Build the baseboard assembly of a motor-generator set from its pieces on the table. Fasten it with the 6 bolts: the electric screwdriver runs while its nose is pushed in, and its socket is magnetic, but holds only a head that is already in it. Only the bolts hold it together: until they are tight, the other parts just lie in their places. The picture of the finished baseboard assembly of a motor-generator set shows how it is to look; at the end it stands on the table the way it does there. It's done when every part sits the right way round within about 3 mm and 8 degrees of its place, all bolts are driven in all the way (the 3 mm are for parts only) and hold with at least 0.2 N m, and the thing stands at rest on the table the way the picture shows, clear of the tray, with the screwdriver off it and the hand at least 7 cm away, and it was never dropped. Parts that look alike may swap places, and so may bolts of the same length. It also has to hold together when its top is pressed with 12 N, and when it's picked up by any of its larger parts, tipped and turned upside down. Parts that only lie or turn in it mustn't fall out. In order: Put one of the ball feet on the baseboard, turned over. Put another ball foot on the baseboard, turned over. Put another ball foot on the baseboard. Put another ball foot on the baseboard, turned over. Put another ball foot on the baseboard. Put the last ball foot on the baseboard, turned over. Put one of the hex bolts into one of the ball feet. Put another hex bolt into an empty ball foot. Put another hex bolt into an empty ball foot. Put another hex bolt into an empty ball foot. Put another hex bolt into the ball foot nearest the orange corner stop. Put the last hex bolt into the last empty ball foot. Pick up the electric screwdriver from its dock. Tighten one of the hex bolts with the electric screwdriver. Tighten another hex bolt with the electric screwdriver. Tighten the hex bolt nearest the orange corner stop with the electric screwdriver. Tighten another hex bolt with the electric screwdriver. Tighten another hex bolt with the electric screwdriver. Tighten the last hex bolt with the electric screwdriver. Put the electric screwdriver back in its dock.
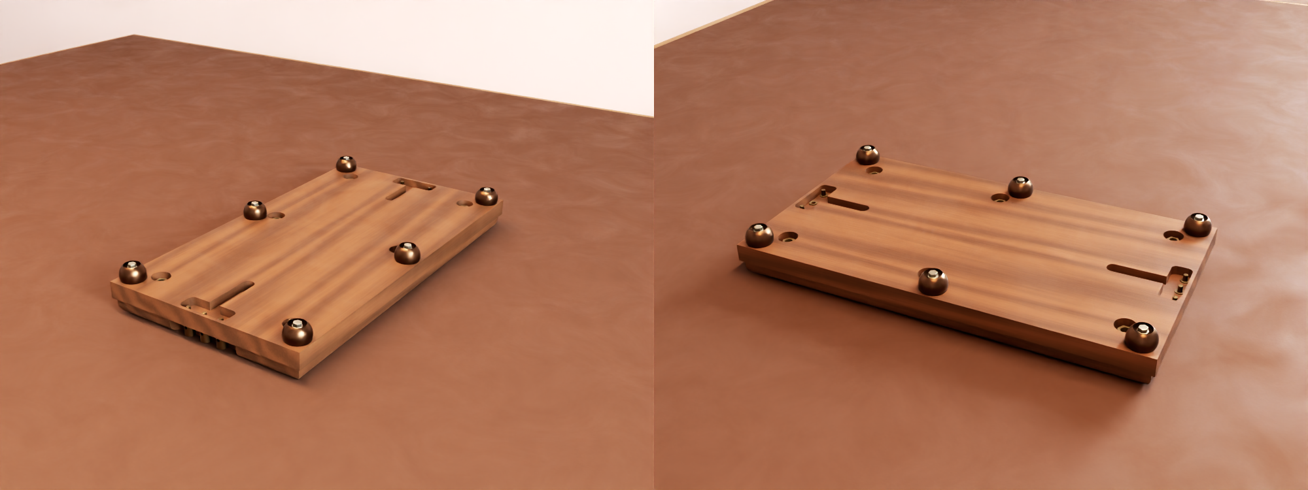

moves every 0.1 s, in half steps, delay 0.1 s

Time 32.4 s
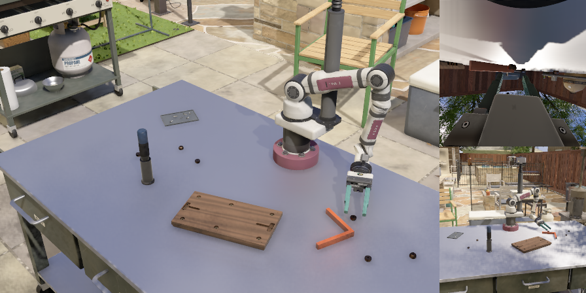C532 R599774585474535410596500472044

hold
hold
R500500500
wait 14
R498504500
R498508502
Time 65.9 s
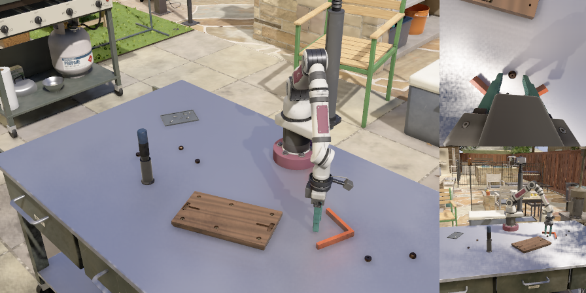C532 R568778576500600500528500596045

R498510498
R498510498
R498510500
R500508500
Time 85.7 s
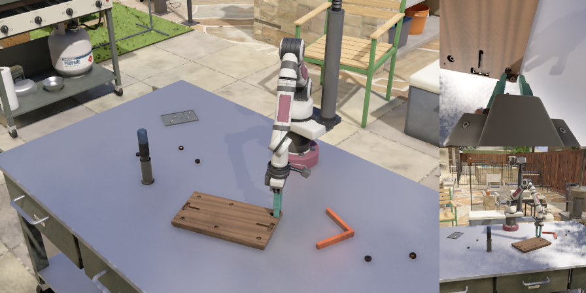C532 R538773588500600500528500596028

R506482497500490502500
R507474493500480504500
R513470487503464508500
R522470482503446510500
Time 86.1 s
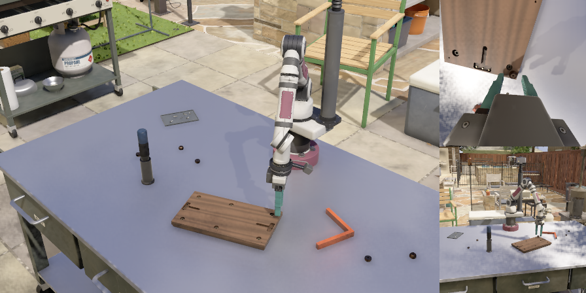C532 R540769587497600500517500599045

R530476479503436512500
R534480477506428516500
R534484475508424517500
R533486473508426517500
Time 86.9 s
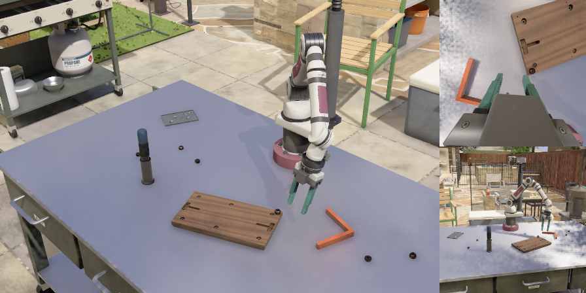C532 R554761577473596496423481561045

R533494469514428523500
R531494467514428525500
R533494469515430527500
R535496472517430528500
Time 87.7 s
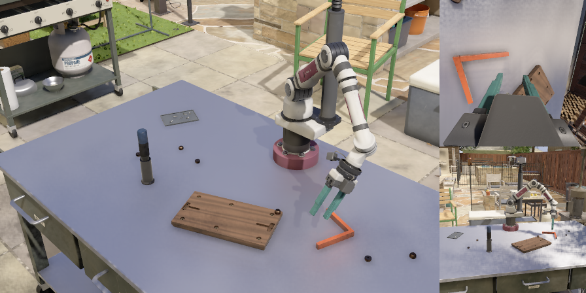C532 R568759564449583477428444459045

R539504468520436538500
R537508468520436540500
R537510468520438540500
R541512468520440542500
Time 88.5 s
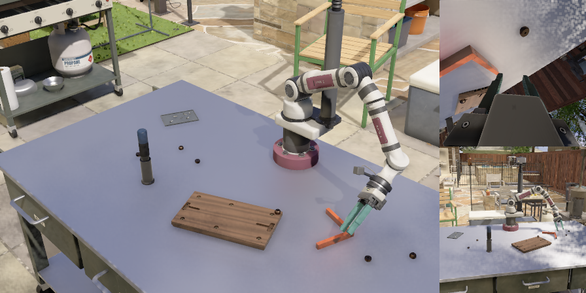C532 R586764549437557447530455416045

R545526465517448553500
R547530465515450551500
R539532472512458545500
R530530479509470535500
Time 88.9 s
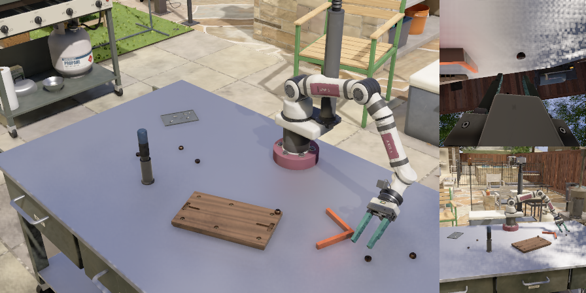C532 R596770542441541431571486431045

R517524486506480522500
R507516493501488510500
R502508498500496504500
hold
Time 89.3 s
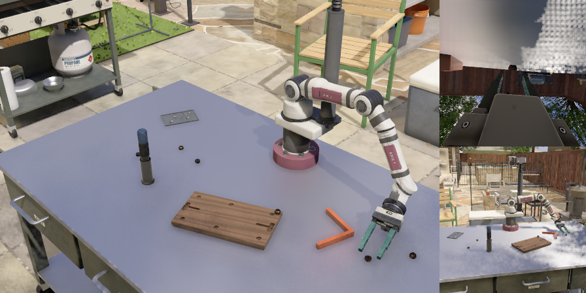C532 R599774539444535425580500440045

hold
hold
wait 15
R500504500
R498506500
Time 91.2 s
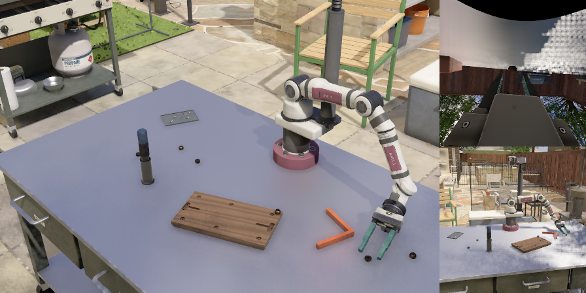C532 R599774539444535425580500440045

R498508502
R498508502
R500508500
R500508500
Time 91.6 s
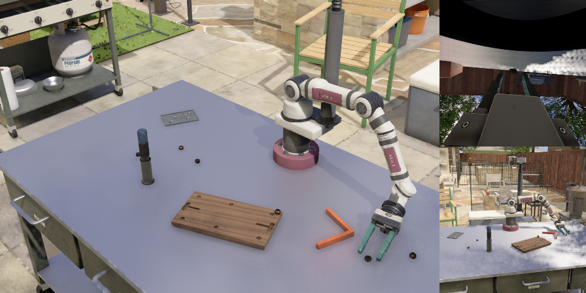C532 R599776540444535425580500440045

R498508500
R500508500
R500506500
R500506500
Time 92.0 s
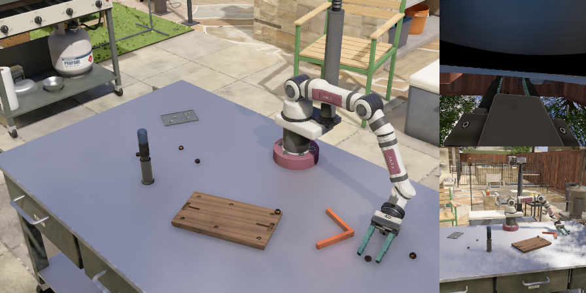C532 R599778539444535425580500440045

R500506500
R500506500
R500504498
R500500500
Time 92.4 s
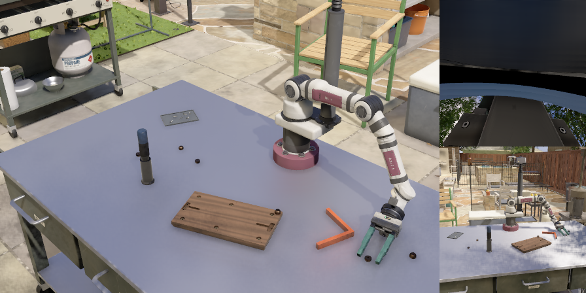C532 R599778539444535425580500440045

hold
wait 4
R500500498500500500460
R500500498500500500460
R500500500500500500460
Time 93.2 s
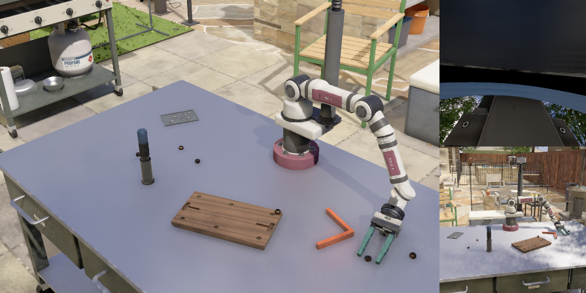C532 R599778539444535425580500440036

R500500500500500500471
hold
hold
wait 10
R500496500
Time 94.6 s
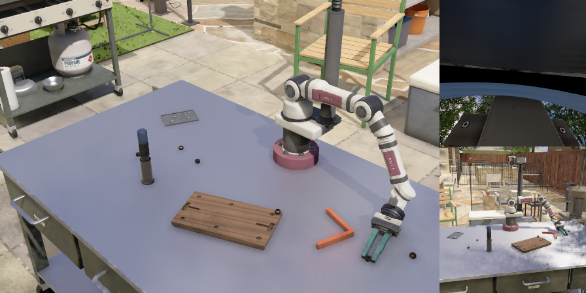C532 R599778539444535425580500440019

R500490500
R500480500500502498500
R498472502502508496500
R494470503505518491500
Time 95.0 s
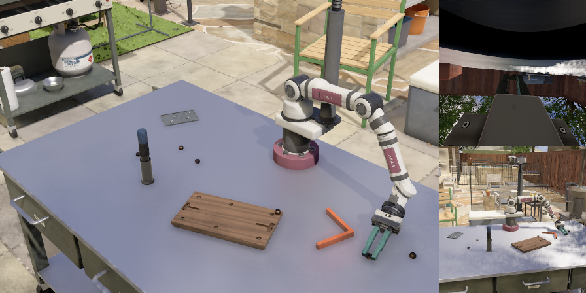C532 R599774539443537426579499438019

R490472505509528487500
R488482505514536479500
R491496507521540470500
R493502509528542459500
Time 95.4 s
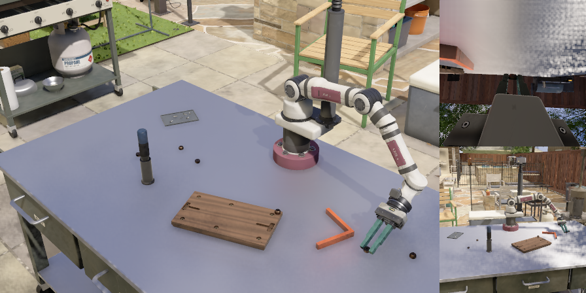C532 R597771541434554447560496420019

R497504510533542451500
R501504510535536444500
R503504510533528443500
R501504508532522437500
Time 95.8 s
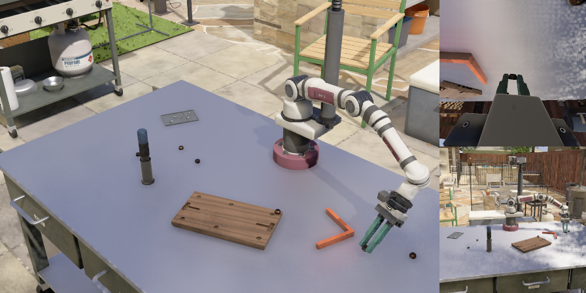C532 R597772543452586481535499406019

R501502506532520433500
R503502506529518431500
R503502506525514431500
R500500504519512432500
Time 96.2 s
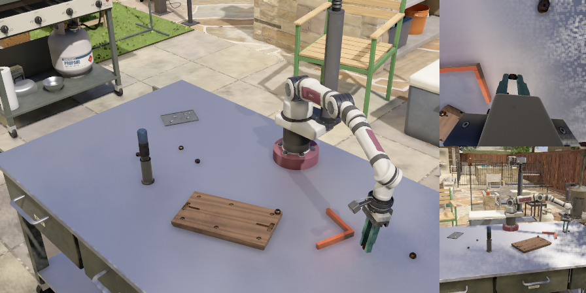C532 R598772544500600505524504403019

R501500506517512432500
R499500508515514428500
R499498506511518425500
R499498506507520427500
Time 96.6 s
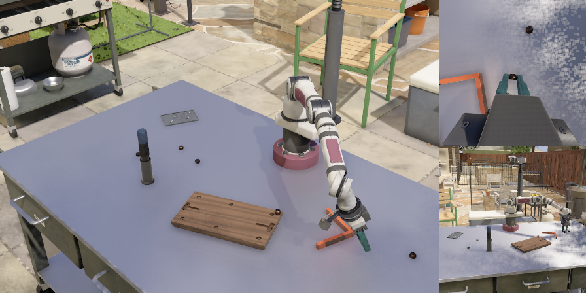C532 R598771545551585511516503401019

R496498504504522435500
R494506503503522447500
R492514501502518460500
R494520499499514474500
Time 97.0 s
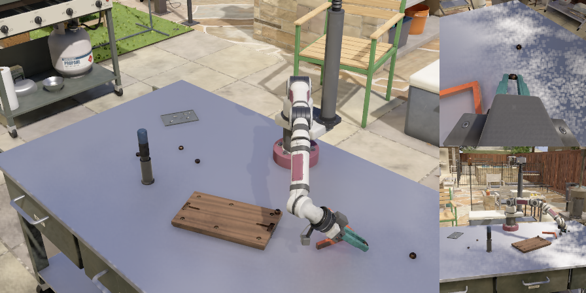C532 R597772545582557502502501400019

R498524498499508486500
R500524500
R500518500
hold
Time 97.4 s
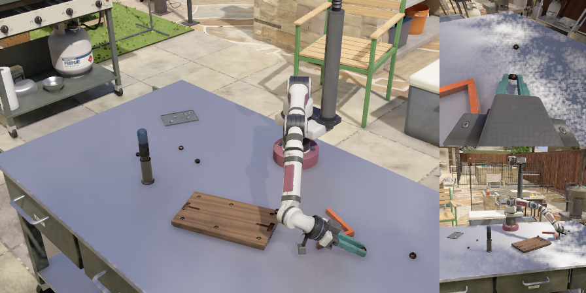C532 R597776545585552499499500400019

hold
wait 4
R500502500
R500506500
R500508502
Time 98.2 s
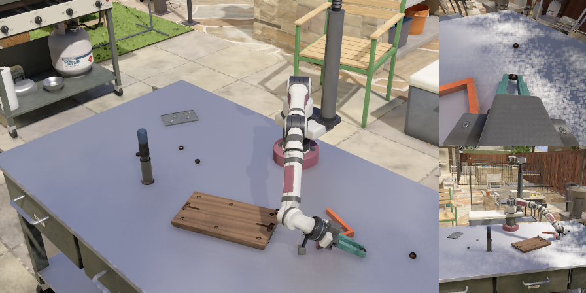C532 R597777545585552499499500400019

R500508500
R500506500
R500506500
R502506500
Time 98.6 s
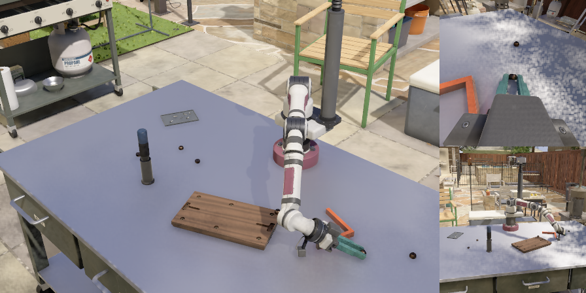C532 R597778545585552499499500400019

R502506500
R500500500
hold
hold
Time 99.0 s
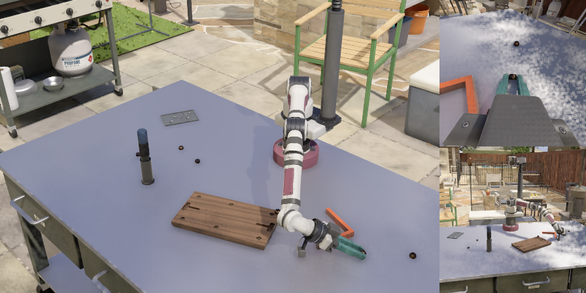C532 R597779545585552499499500400019

hold
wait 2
R502500500500500500517
hold
hold
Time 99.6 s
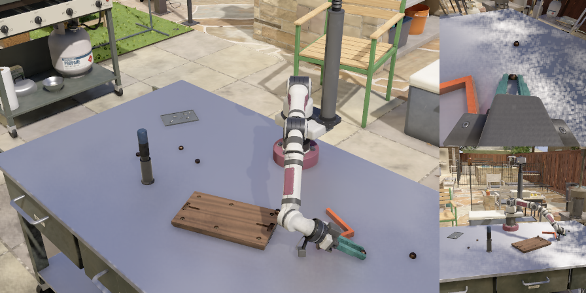C532 R597779545585552499499500400034

hold
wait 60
R500494500
R498486500502500502508
R498478500503496512500
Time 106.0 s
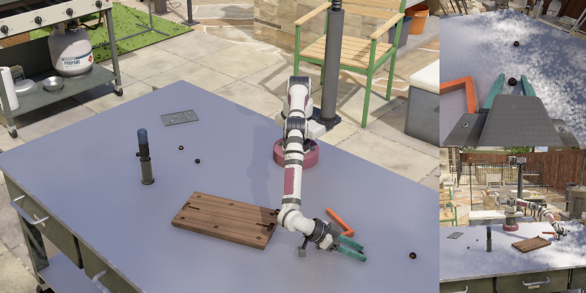C532 R597778545585552499499500400036

R500472504504490524500
R501470506506486540500
R499472506507484554500
R496480502504486566500
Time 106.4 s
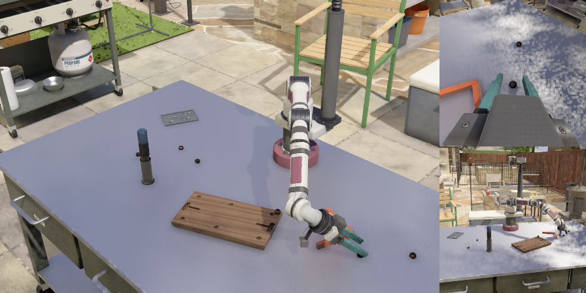C532 R597772546571570507506505400044

R492486501501490574500
R490494501499494574500
R490504499495496573500
R492512497489498571500
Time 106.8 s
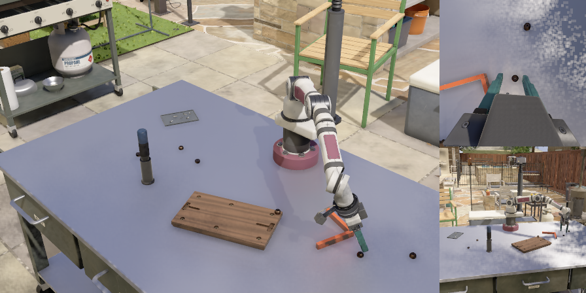C532 R595770546525596511508510401044

R492516497485500568500
R494518497485500554500
R497518494488498539500
R500516496492498523500
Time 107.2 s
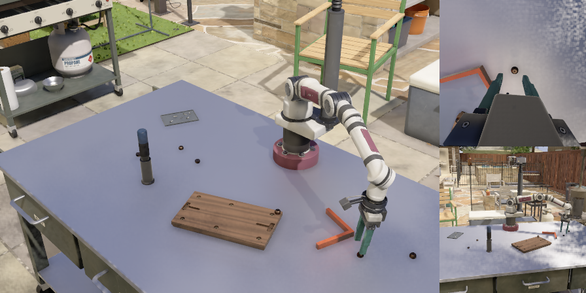C532 R594773546482598502505503400044

R500514500495498511500
R498508500
hold
R500500500
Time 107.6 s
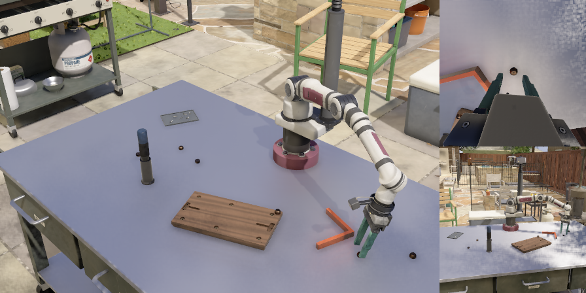C532 R593775545474597498507500400044

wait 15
R500502500
R502506498
R502508498
R502508500
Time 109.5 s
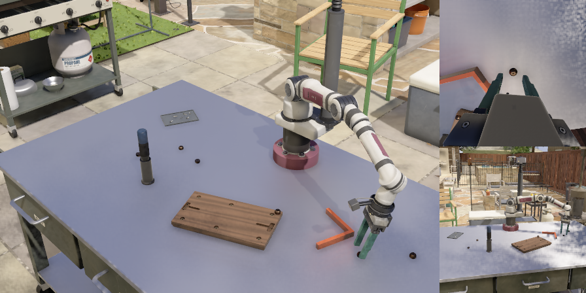C532 R594776545474597498507500400044

R502510502
R500510502
R500510500
R500508500
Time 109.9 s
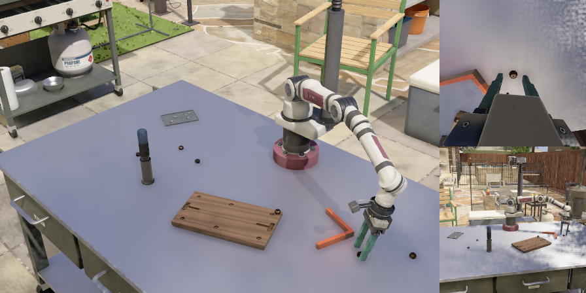C532 R594779545474597499507500400044

R500506500
R500506498
R500506498
R500506500
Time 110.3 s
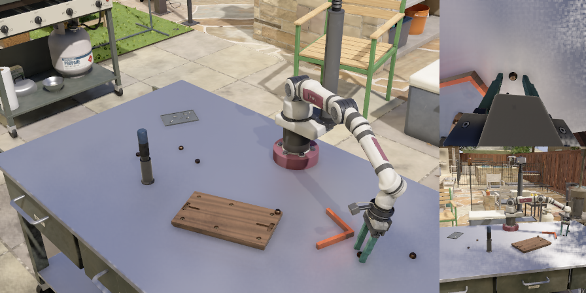C532 R594780545474597499507500400044

R500506500
R500500500
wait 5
R500500500500500500460
R500500500500500500460
R500500500500500500460
R500500500500500500463
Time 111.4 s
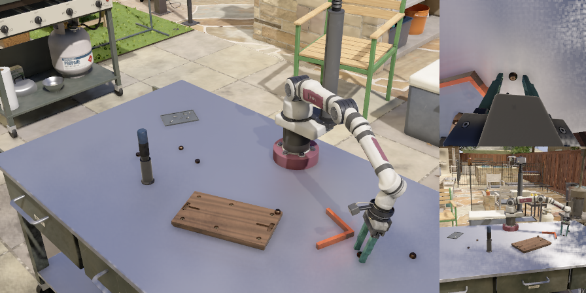C532 R594780545474597499507500400030

hold
hold
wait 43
R498496500
R498490500
